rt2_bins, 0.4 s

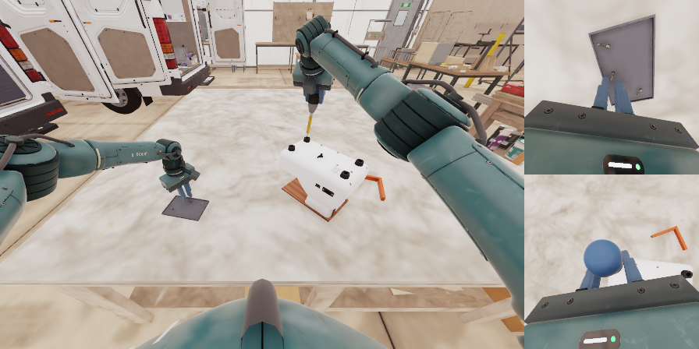R 730 -176 354, 53 -30 -79, -49 -87 0, 36. L 583 294 35, 0 0 -100, -79 62 0, 12. Base. Head 0 40. Camera 115 0 535, 77 0 -64, 0 -100 0

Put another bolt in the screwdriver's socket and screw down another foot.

0 131 126 123 128 128 128 194 128 128 128 128 128 128 225 128 128 128 128 128
